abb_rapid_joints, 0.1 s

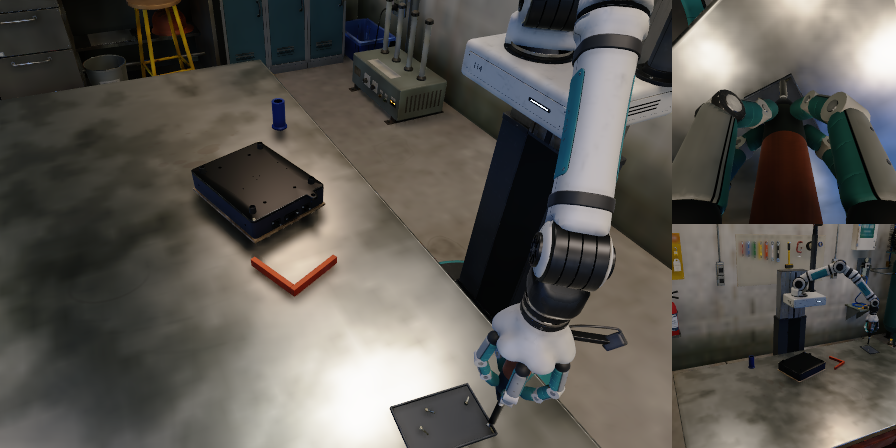R joints -50 57 79 0 44 49, 460 485 140, 1 0 -100, 100 2 1, 30, tips 0 -23 146, 22 -7 146, 14 19 146, -13 19 147, -22 -7 146. Torso joints 791. Base. Camera 874 729 773, -34 -68 -65, -90 43 2
MoveAbsJ [-50.3,56.8,79.4,0.0,43.7,49.2], vmax, fine, tool0;
g_MoveTo 30.2;
Set_thumb [0.0,-22.5,146.2];
Set_index [21.6,-6.9,146.1];
Set_middle [13.6,18.8,146.0];
Set_ring [-13.4,19.3,146.7];
Set_little [-22.1,-6.7,146.3];
Set_torso [791.0];
Set_base [0.0,0.0,0.0];

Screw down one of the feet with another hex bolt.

MoveAbsJ [-47.2,57.1,78.8,7.1,45.0,43.7], vmax, fine, tool0;
g_MoveTo 15.5;
Set_thumb [-2.0,-0.6,133.2];
Set_index [-6.5,1.2,128.1];
Set_middle [-6.6,-4.2,126.9];
Set_ring [6.1,-8.5,125.0];
Set_little [9.8,5.3,123.3];
Set_base [0.0,0.1,0.0];
